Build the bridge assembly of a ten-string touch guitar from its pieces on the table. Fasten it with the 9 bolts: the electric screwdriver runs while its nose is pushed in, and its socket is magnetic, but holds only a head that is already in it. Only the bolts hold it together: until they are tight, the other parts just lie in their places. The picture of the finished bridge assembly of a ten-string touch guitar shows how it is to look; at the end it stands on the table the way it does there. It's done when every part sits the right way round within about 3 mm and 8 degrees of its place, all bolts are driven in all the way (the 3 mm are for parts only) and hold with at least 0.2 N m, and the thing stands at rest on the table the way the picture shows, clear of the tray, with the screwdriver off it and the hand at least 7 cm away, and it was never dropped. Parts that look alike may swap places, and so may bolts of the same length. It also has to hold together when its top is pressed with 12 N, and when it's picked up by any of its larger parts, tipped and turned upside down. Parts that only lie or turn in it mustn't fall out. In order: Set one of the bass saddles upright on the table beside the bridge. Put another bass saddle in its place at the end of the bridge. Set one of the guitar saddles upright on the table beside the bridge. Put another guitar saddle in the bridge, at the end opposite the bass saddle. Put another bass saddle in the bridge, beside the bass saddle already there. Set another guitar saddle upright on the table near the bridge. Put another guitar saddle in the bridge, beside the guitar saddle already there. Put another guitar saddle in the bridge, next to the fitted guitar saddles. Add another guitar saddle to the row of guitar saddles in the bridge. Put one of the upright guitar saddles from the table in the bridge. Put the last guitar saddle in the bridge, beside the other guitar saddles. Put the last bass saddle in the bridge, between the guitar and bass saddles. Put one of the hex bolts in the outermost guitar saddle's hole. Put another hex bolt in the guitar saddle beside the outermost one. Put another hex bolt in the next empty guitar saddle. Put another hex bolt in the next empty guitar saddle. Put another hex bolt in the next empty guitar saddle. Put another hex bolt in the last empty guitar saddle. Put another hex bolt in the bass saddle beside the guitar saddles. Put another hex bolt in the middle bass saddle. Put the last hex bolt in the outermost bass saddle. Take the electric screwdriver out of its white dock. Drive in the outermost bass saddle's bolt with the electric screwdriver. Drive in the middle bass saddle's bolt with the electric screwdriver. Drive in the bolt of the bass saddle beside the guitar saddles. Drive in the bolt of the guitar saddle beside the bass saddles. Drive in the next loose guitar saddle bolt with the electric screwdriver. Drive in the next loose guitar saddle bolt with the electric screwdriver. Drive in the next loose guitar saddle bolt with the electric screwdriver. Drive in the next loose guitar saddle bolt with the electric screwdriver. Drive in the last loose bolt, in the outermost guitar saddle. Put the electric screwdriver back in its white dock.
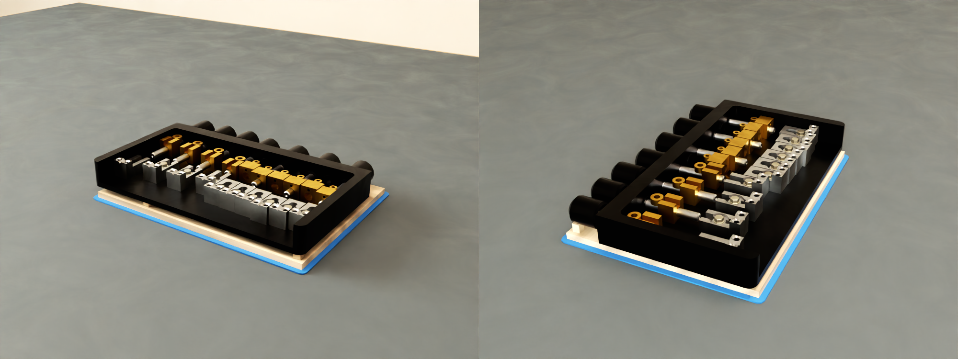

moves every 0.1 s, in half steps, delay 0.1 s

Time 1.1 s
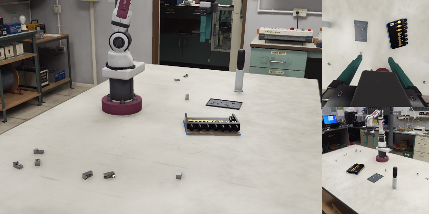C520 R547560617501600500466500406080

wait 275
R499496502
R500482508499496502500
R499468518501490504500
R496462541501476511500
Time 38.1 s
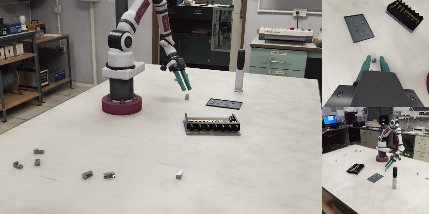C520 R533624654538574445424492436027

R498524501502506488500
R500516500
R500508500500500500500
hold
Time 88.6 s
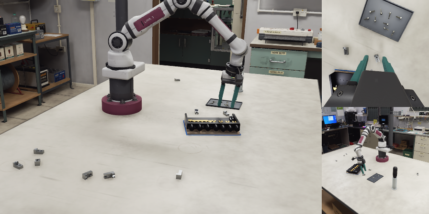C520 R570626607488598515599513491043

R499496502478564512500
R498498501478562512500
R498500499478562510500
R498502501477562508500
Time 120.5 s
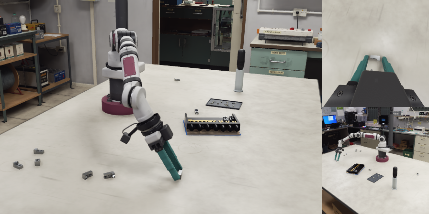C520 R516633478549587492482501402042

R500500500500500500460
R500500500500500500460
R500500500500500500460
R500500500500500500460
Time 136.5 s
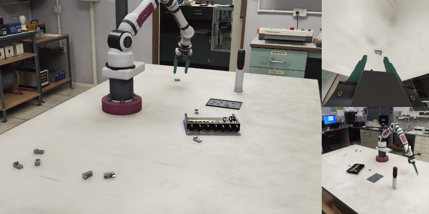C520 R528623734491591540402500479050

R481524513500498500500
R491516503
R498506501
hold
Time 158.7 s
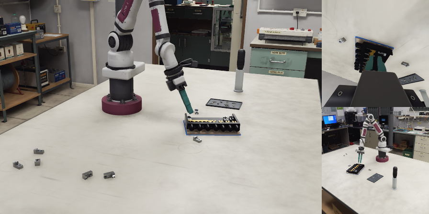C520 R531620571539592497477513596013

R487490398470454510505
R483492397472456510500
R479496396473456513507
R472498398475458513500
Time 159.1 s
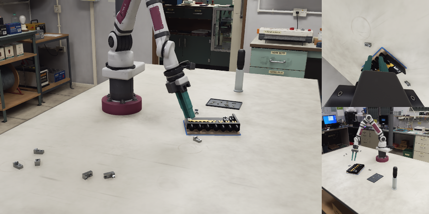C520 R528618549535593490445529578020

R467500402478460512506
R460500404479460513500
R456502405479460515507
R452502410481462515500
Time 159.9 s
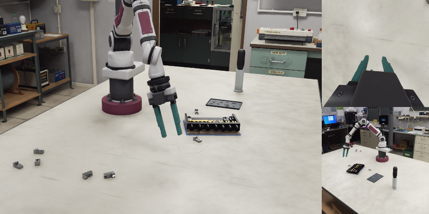C520 R510618508525595482407529524040

R431508423487464515504
R427508430487464515500
R425508436487462517500
R424512439488462517500
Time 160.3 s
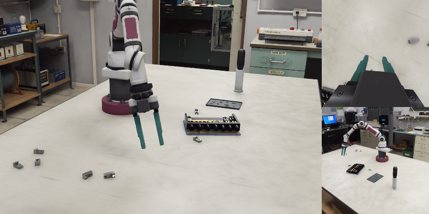C520 R495619492521596479402520495044

R422516441491464516500
R423518450492466514500
R429522460492468512500
R442526472495472511503
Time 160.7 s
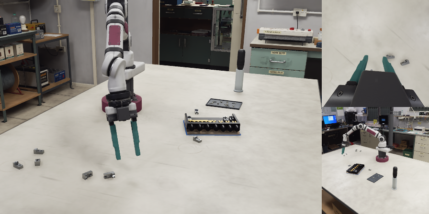C520 R478622480516596478406508468044

R457530483495478509500
R473530492496486505500
R486526498497494503496
R494514498499498502500
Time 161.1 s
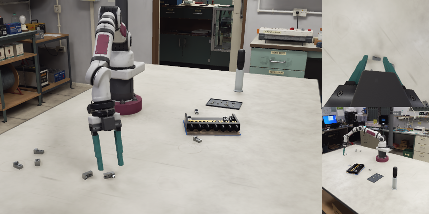C520 R468628476513597478412501453047

hold
hold
hold
hold
hold
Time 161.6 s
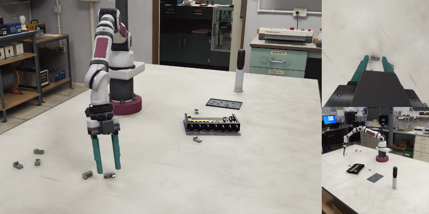C520 R468629475513597478412501452041

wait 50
R500504500
R498510501
R498514501
R500514500
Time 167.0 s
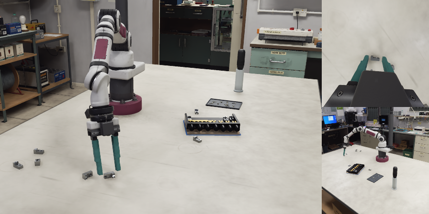C520 R467631475513597478412501452041

R501514498
R500512500
R499508502
R500504500
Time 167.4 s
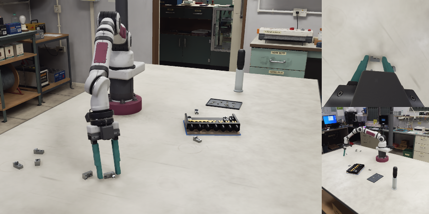C520 R467634475513597478412501452041

hold
R500502500
R500502500500500500460
hold
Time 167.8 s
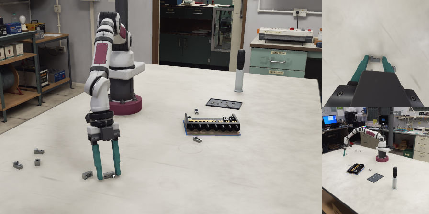C520 R467634475513597478412501452041

hold
hold
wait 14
R502492501
R506476502500496500500
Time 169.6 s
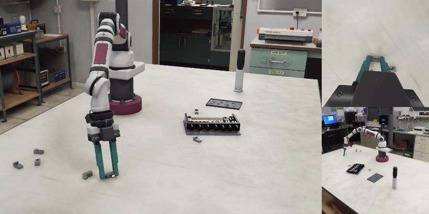C520 R467634475513597478412501452028

R517466512499486502500
R541466531501468502500
R558472551503454503500
R563482569504446501500
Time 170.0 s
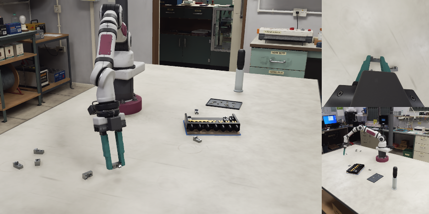C520 R473627480515597480421499438028

R564488580504442501500
R560492585504440501500
R557496588504440499500
R554500591504438499500
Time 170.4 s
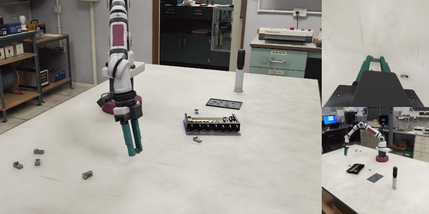C520 R487625497520597488454499411028

R549502594504438499500
R542504596503438497500
R537510593503438497500
R531514583503442497500
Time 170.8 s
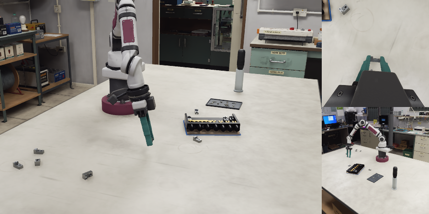C520 R496625516523597499497499400028

R525520568503450497500
R518528549501460496500
R512532531501472496500
R507528512
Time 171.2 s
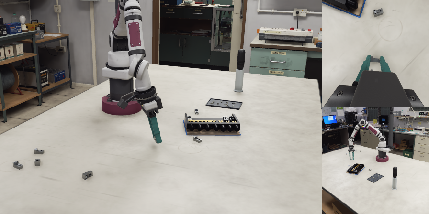C520 R501630529524597508531500405028

R501518502
R500510500500500500500
R500506500
hold
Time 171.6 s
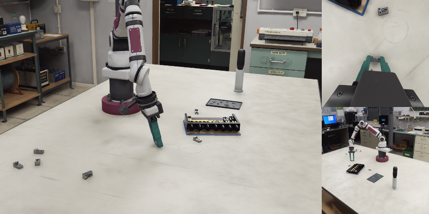C520 R502634530524597509534500406028

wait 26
R500500500500500500515
R500500500500500500513
hold
hold
R500498500
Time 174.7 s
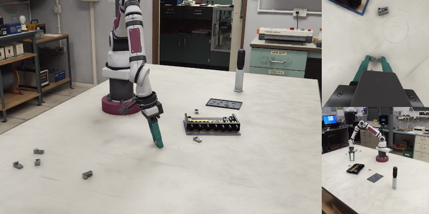C520 R502634530524597509534500406041

R500486500499500502500
R498472499499500504500
R498470499496500513500
R500474500492500525500
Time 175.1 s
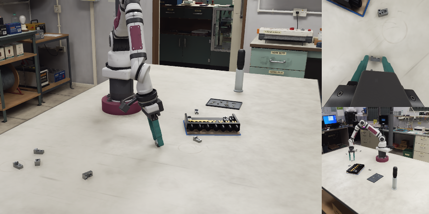C520 R501631530523597509534500406041

R500482500488500534500
R500490500486500540500
R500494500485500543500
R498494499484500547500
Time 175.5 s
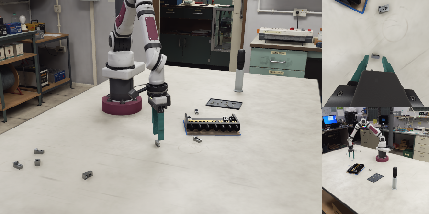C520 R501627530500600501534500406041

R498498499482500551500
R499500498479500554500
R499502498480500552500
R499502498482500547500
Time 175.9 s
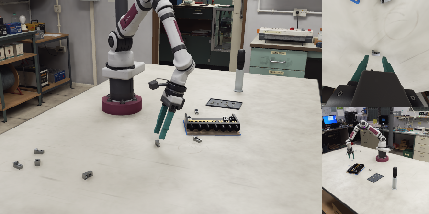C520 R502626530464593488534501406041

R499504498486498540500
R498506499488498532500
R499510502491500522500
R500512500493500515500
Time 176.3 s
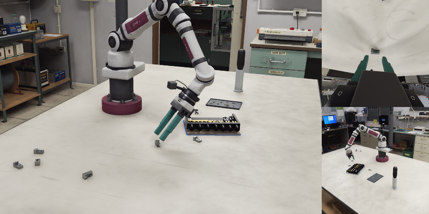C520 R501627530439576478534500406041

R500508500498500508500
hold
hold
hold
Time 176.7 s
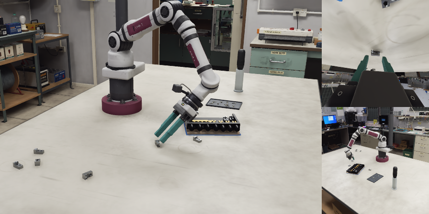C520 R501629530434571476534500406041

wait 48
R500506500
R501512498
R501514498
R500516500
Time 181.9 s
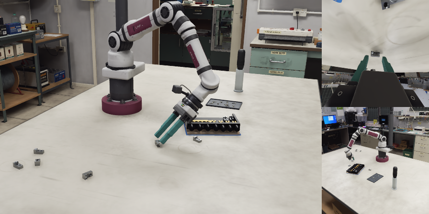C520 R502630530434571476534500406041

R499514502
R499510502
hold
R500502500
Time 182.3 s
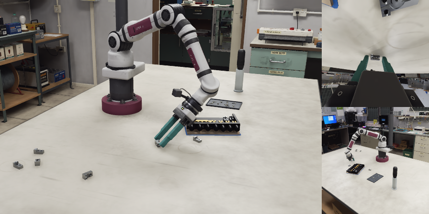C520 R501633530434571476534500406041

R500502500500498500460
hold
R500500500500500500500
hold
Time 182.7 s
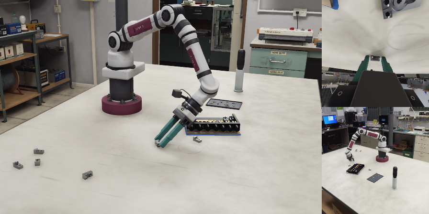C520 R501633530434571476535500406030

hold
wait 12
R500498500
R502486501501500496500
R502472501503500489500
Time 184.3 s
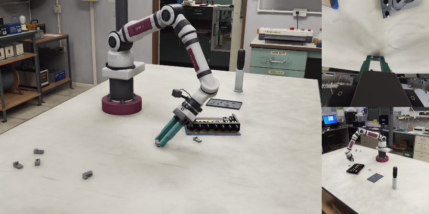C520 R501633530434571476534500406028

R509470498507500471500
R516478496511500455500
R520486496517500444500
R523492494520498439500
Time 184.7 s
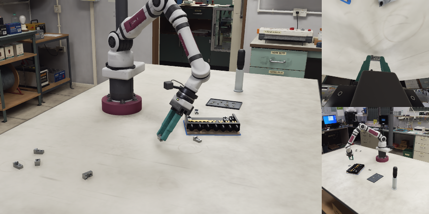C520 R504628530454587481534498406028

R523494492519498439500
R523496492517498443500
R521498492518498449500
R519500493516500455500
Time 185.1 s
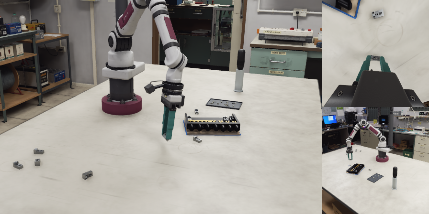C520 R508626528494600494534496406028

R518500495516500455500
R518500495518498455500
R520502496521498452500
R522506496521498450500
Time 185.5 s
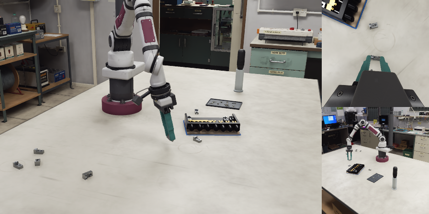C520 R512626527526596506534497406028

R522506496519500449500
R520508498519500451500
R515514498519500458500
R511520499514498467500
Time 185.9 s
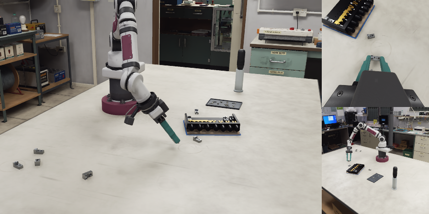C520 R516628527557579520534499406028

R506520500508500481500
R502518501
R501514502501500498500
R499508502
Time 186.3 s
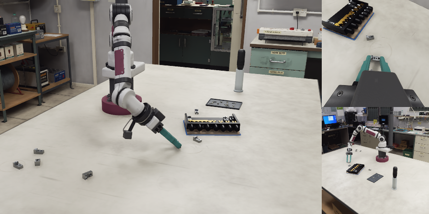C520 R517632527566571524534500406028

R500504500
hold
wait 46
R500500500500500500514
hold
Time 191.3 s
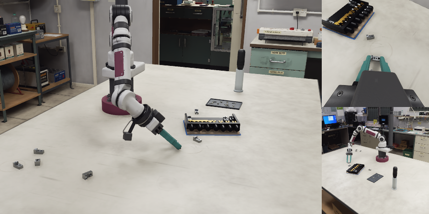C520 R517633527567571524534500406028

hold
hold
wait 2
R500492500
R502478501
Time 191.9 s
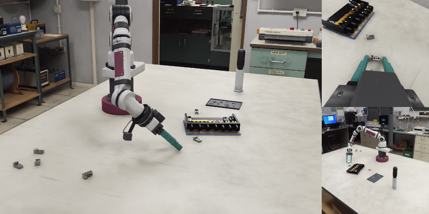C520 R517633527567571524534500406042

R500462500497500510509
R498446499492500525500
R496450499487500538528
R494466498482498551500
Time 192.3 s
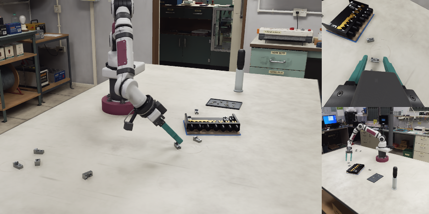C520 R517625527560577522534500406051

R494482498481498555515
R494492498482500553500
R494500498484500547500
R497504497486498540500
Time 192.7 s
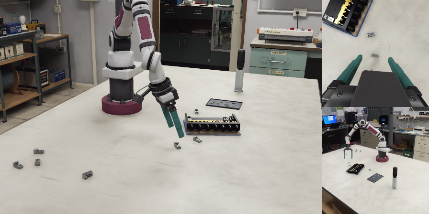C520 R516620526528596510534500406080

R497508497488498532500
R498514499490500526500
R498514499495500517500
R500506500498500508500
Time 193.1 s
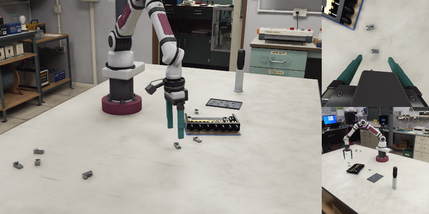C520 R515622526503600501535500406080

hold
R500500500
hold
hold
hold
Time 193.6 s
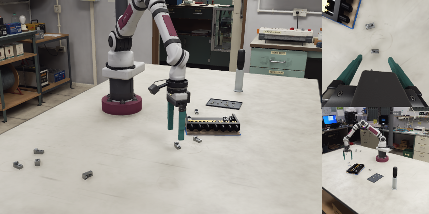C520 R515623526500600500535500406080

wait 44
R499500502499500502495
R500496506497500510500
R502494513494498519475
R504508516491496524500
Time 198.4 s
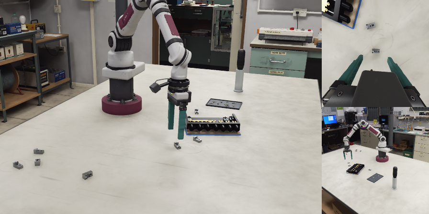C520 R515622527495600499535500406068

R502526513490498526489
R502532509493498517500
R501528504
R499516502499500502500
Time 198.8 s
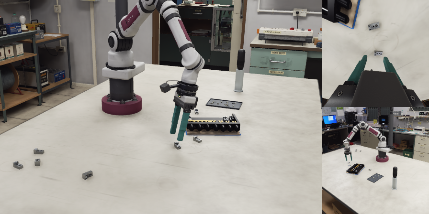C520 R516627529481598492536500407050

hold
hold
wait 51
R500504500
R502510501500502500500
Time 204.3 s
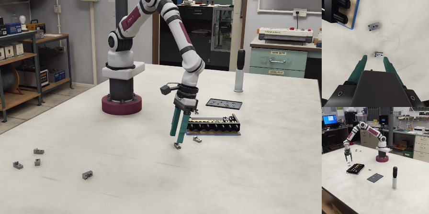C520 R516629529480598492536500407050

R501512498
R501514498
R498510499
R498506499
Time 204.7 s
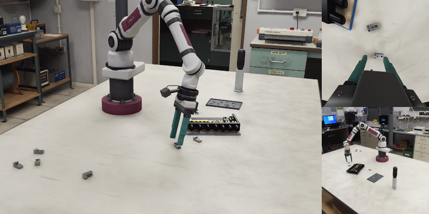C520 R516631529480598493535500406050

R500504500
hold
hold
R500500500500500500460
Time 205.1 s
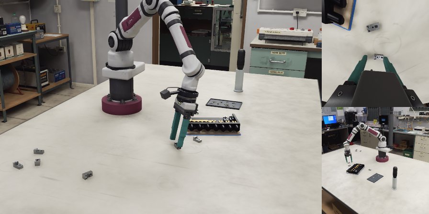C520 R516632529480598493535500407050

R500500500500500500460
R500500500500500500460
R500500500500500500460
R500500500500500500467
hold
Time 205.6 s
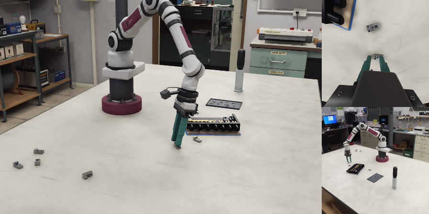C520 R516632529480598493535500407018

hold
hold
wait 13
R500494500
R502480501
